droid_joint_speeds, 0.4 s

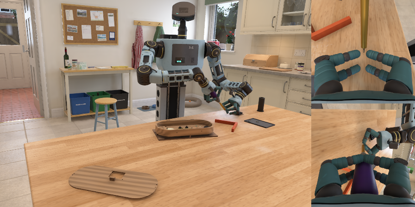R joints 56 27 -76 106 82 -55 -22, 371 104 896, -11 70 -70, 5 71 70, 0, tips 19 -5 106, 19 6 106, -19 14 108, -19 -13 108. L joints -17 25 8 113 70 -86 13, 358 200 788, 12 -70 -71, -99 -17 0, 10, tips 19 13 109, 19 -13 109, -19 -13 109, -19 13 109. Torso joints 690. Base. Camera 1630 -737 1228, -91 32 -25, 33 94 2

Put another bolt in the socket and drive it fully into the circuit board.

[0.03, 0.09, 0.06, 0.08, 0.07, -0.05, -0.01, 1.00, 0.000, 0.000, 0.000, 0.000, 0.000, 0.000, 0.000, 0.000, 0.000, 0.000, 0.000, 0.000, 0.00, 0.00, 0.00, 0.00, 0.00, 0.00, 0.00, 0.91, 0.000, 0.000, 0.000, 0.000, 0.000, 0.000, 0.000, 0.000, 0.000, 0.000, 0.000, 0.000, 0.000, 0.000, 0.000, 0.000]
